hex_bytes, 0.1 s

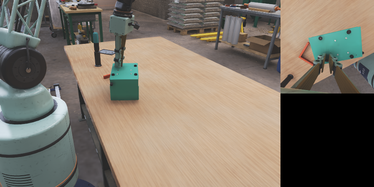R -112 392 1102, -12 99 4, -31 0 -95, 15. Base. Camera 538, 0 46 89, 100 0 0

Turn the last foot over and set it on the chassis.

800800800800800800F22800800800
